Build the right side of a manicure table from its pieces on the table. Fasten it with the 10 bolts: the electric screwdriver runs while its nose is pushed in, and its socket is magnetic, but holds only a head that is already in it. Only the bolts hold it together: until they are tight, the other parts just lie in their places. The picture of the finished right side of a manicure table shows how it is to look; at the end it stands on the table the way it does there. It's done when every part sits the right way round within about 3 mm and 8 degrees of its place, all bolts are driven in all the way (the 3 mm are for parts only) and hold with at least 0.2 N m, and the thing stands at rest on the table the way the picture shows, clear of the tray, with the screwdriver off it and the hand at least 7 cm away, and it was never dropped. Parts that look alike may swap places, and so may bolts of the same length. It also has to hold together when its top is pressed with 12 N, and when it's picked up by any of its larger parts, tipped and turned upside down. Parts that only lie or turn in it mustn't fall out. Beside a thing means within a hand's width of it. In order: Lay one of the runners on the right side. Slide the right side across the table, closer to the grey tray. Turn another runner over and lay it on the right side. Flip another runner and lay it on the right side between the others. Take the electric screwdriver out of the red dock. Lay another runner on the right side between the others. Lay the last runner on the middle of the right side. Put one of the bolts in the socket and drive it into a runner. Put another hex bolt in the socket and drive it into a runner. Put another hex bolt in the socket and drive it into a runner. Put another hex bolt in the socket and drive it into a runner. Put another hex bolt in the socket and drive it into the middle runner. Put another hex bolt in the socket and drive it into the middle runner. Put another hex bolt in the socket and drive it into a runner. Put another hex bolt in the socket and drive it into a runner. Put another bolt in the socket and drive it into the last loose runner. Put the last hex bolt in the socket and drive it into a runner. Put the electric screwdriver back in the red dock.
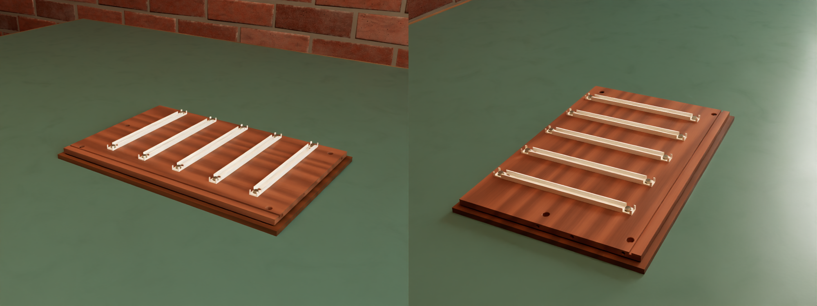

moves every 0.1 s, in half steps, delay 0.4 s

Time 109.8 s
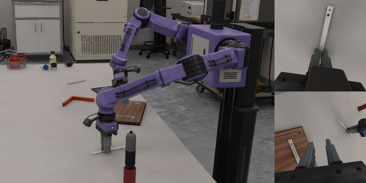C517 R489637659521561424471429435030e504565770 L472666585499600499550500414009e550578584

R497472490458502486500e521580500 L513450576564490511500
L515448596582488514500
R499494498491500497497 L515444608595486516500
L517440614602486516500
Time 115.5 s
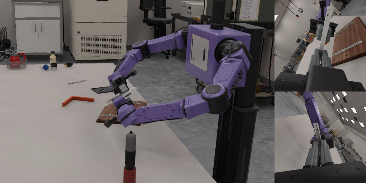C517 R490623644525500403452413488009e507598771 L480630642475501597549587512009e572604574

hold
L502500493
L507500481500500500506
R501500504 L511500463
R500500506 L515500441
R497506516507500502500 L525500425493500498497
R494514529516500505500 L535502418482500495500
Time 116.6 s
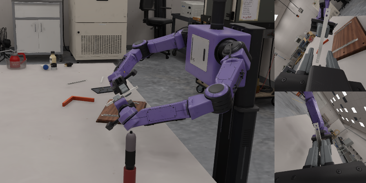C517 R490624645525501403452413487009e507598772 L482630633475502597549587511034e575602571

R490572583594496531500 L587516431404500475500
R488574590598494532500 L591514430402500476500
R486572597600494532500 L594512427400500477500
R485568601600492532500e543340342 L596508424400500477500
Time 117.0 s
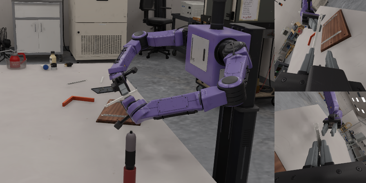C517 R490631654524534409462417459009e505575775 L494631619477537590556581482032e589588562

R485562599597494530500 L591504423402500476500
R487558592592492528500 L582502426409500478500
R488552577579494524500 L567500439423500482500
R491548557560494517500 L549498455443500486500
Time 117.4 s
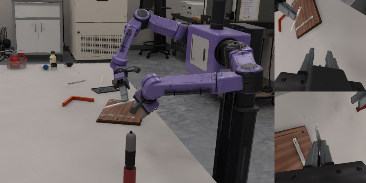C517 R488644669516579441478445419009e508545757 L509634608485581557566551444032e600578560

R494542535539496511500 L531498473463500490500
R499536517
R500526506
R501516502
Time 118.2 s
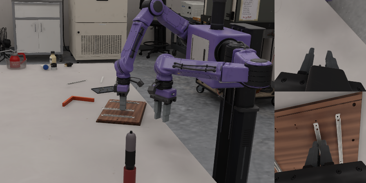C517 R485659687500600500488500401009e518537724 L526634594499600500570500429032e603575559

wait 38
R502502499
R506504500
R510508499
R512512498
R510512499
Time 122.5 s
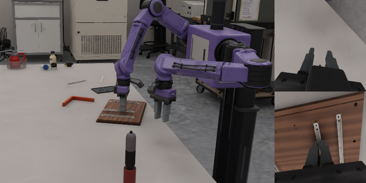C517 R486659687500600500488500401009e518537724 L526634594500600500570500429032e603575559

R506512500
R503510501
R501510502
R500510500
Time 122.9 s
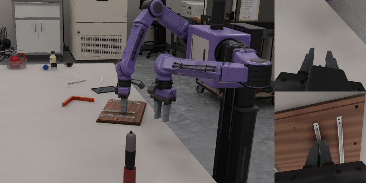C517 R487661686500600500488500401009e518537723 L526634594500600500570500429032e603575559

hold
hold
hold
hold
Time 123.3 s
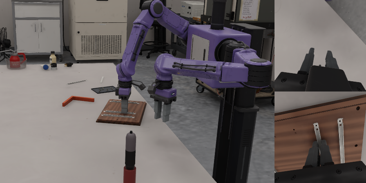C517 R488662686500600500488500401009e518538723 L526634594500600500570500429032e603575559

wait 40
R500510500500500500515
R501510502500500500513
R501506502500500500504
R500500500
R499498503
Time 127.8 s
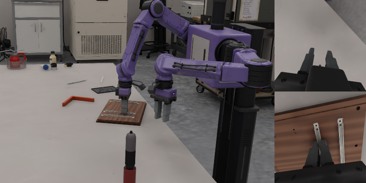C517 R488662686500600500488500401020e518538722 L526634594500600500570500429032e603575559

R499488503
R500472500e502484514
R499452498
R500434500
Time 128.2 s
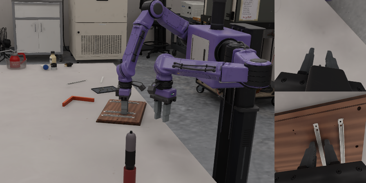C517 R488663686500600500488500401024e518538722 L526634594500600500570500429032e603575559

R499428503
R499432503
R500448500
R501466502
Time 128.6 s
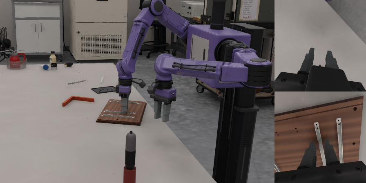C517 R488656686500600500488500401024e520534725 L526634594500600500570500429032e603575559

R501482502
hold
hold
hold
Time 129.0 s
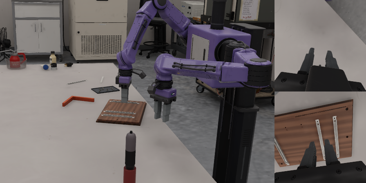C517 R488646687500600500488500401024e523528729 L526634594500600500570500429032e603575559

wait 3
B500500498
R500500506500502500500 L495500504500502500500 B499500492
R498500515500504500500 L487500510500504500500e484508501 B499500483
R498500528500506500500 L477500520500506500500 B499500473
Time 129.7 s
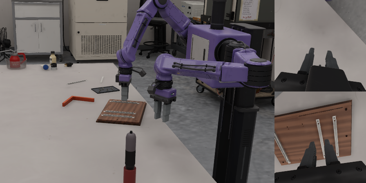C517 R487645687500600500488500401024e523527729 L526634594500600500570500429032e603575559

R499500536500508500500 L471498528500508500500 B498500465
R500500542500510500500 L468498533500510500500 B497500458
R502500541500510500500 L470498532500510500500 B497500451
R506500538500510500500 L474500531500510500500 B496500443
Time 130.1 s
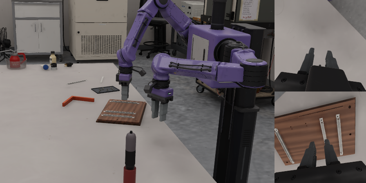C517 R488645694500600500482500402024e526527734 L520634598500600500566500425032e595576560

R505500536500508500500 L476500531500508500500 B496500437
R506500534500508500500 L479500532500508500500 B496500431
R508500531500508500500 L482500531500508500500e469506516 B496500427
R509500529e498490515 L486500529 B495500422
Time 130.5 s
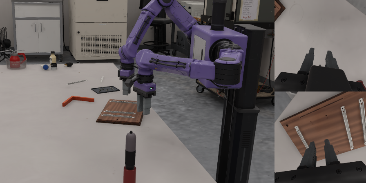C517 R491645717500600500463500407024e534526748 L504634617500600500550500413032e570576565

R512500524499506498500 L491500524500506500500e479508515 B494500419
R510498520500504500500e497486509 L493496523 B494500416
R511502515500504500500 L497500518501504502500e487510512 B495500415
R507498510500504500500e496488501 L496496514501504502500 B495500414
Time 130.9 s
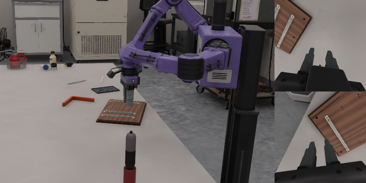C517 R501646746500600500441500419024e550525765 L489635646500600500526500403032e540576579

R506502506 L499502509e495510506 B494500414
Re494492502 B494500415
Le500508500 B495500416
R497496497e494494500 L501498496 B495500419
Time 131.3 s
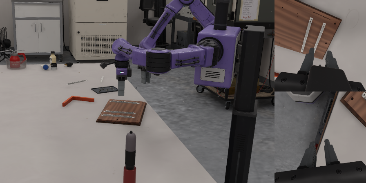C517 R521646773500600500421500438024e572524778 L482634680500600500499500400032e514576602

R494500494502498499500 L499502490500498500500e504508492 B495500423
R487498492502496499500 L497500484500496500500 B495500428
R486500488500494500500 L497500478500494500500 B496500433
R480498490500494500500 L494500475500494500500 B496500440
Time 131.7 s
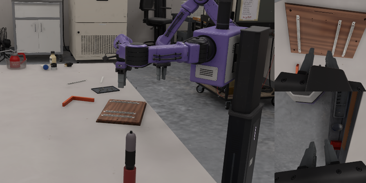C517 R545646791500600499408500460024e595524784 L484634711500600500474500403032e495576628

R477500488500494500500 L492500473500494500500 B496500447
R473500487500494500500 L490500469500494500500 B497500454
R470500484500492500500 L489500466500492500500 B497500461
R468500485500492500500 L487500464500492500500 B498500469
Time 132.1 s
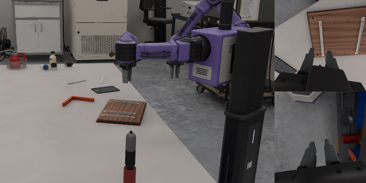C517 R564645801500600500403500476024e613524784 L490634732500600500458500409032e487576648

R466500485500492500500 L486500462500492500500 B498500478
R464500486500490500500 L483500459500490500500 B499500486
R462500485500490500500 L482500457500490500500 B499500496
R457500482500488500500 L483500453500488500500 B494500509
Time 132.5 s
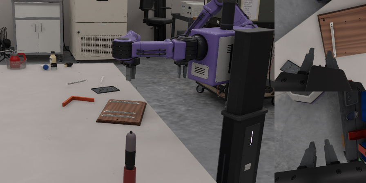C517 R573645803500600500401500483024e621526782 L494634740500600500451500413032e484576657

R449500478500488500500 L481500445500488500500 B486500526
R442498468500484500500e467514496 L480500429500484500500 B476499542
R439494460503484501500 L481498418500484500500 B468498554
R443496457503484501500 L485498419500484500500 B461498563
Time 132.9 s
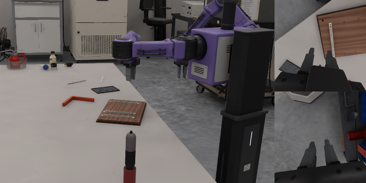C517 R569646801500600499402500479024e620527781 L493634735500600500455500411032e486576650

R453498462501486502500 L491498432500486500500 B458498567
R466500473501490502500 L497498451500490500500 B457497570
R479500481500492500500 L501498470500492500500 B459497569
R493500492500498500500 L503500489498498501500 B463498561
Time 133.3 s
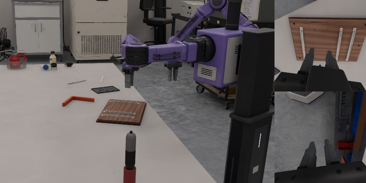C517 R551645776501600500410501457024e609530768 L494634693500600500478500403032e508575611

R507500510500502500500 L500500515498502501500 B470499548
R520502531498508501500 L496500541498508501500 B479499536
R529502547498512501500 L492500561497512499500 B488500521
R536504554498514501500 L489500571499514498500
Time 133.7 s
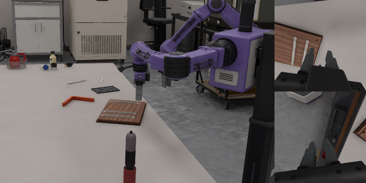C517 R543645743501600501423501436024e603532750 L508634649499600501503501400032e543575573

R536502554500514500500 L489500571499514498500
R532502542500512500500 L491500557500512500500
R522500524 L497500537
R514498510500504500500
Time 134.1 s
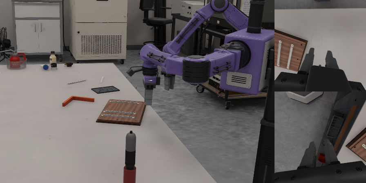C517 R548645739500600500424500435024e605529746 L514634645500600500503500400032e548575568

L500500506
hold
R501500502 L499500504
L499498503500502500500
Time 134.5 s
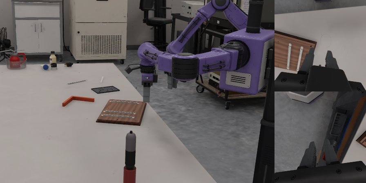C517 R552645745500600500421500439024e607528749 L513634652500600499498499400032e542575574

hold
hold
L500500500
hold
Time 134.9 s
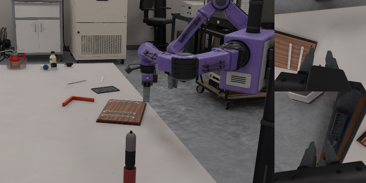C517 R552645745500600500421500439024e607527749 L512634653500600500498500400032e541575574

B500500501
R497500497 L501500496 B503500508
R490500488500496500500 L503500482500496500500 B509500521
R477500474500492500500 L503500461500492500500 B516501536
R465502461500486500500 L505502444500486500500 B522501550
R462500451500486500500 L511502436500486500500 B527501561
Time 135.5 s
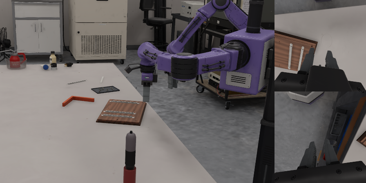C517 R552645745500600500421500439024e607527749 L512634653500600500498500400032e542575574

R468500451500486500500 L516502438500486500500 B531502569
R476500455500488500500 L520500450499488498500 B533502575
R482500464500490500500 L519500461499490498500 B534502576
R491500478 L514500477 B533502573
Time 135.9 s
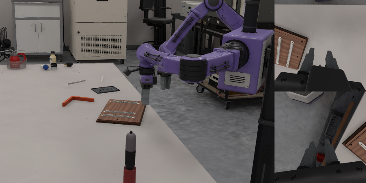C517 R534645733500600500432500427024e586529745 L510634635499600500514500401032e554575560

L505500490 B531502570
R504500505 L497500505500502500500 B527502561
R506498519500504500500 L489498518500504500500 B522501550
R507498536500508500500 L479498532500508500500 B516501535
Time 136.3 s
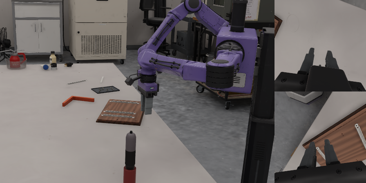C517 R507645707500600500455500411024e557531733 L512634606500600500541500409032e575576548

R509498550500514500500 L468498544500512500500 B510500521
R510500560500516500500 L459498550500514500500
R511498562501516502500 L458498553501516502500
R512498551498512501500 L466498546499512503500
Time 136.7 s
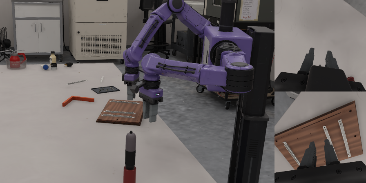C517 R493645689500600500470500405024e540531725 L514634591500600500555500417032e583575544

R509498535500508500500 L478498530499508503500
R504500520500504500500 L488500516500504500500
hold
L499500503
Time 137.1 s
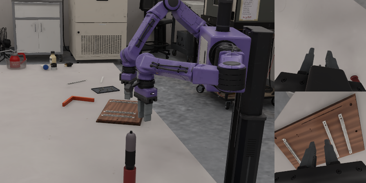C517 R493645696500600500464500407024e539528728 L507634597500600500550500414032e572575545

hold
hold
hold
hold
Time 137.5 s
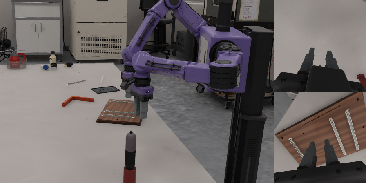C517 R493645699500600500462500408024e540527730 L505634600500600500548500412032e570575546

hold
hold
hold
hold
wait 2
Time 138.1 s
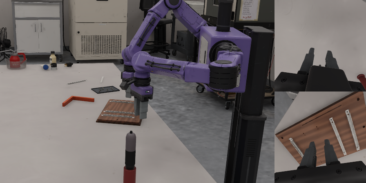C517 R494645700500600500462500408024e540527730 L505634600500600500548500412032e570575546

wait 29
L500500500500500500504
L498496494500502500500
L497490484500508500500
L497480463500518500500
L496470440500530500507
L492460414500540500500
L488450395500548500505
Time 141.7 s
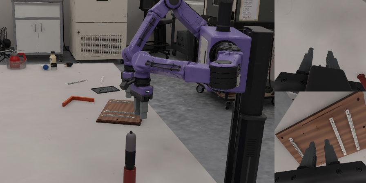C517 R494645700500600500462500408024e540527730 L505634599500600500547500412036e570575546

L487444385500554500500
L486440381500556500506
L486440381500558500500
L485442379498558501506
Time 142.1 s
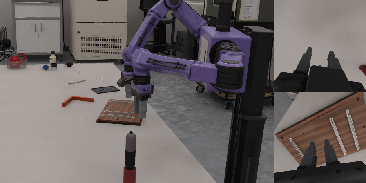C517 R494645700500600500462500408024e540527730 L504627586500600500528500404048e576574544

L487444378498558501500
L487444378498558501504
L489446378497556499500
L487450378497552499500
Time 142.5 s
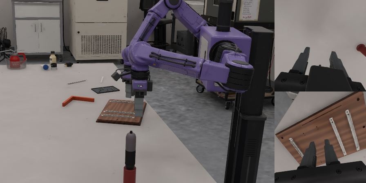C517 R494645700500600500462500408024e540527730 L502618566500600500495500400060e582574544

L488458380497542499500
L485468379498532501500
L485482379498520501500
L486492381498510501505
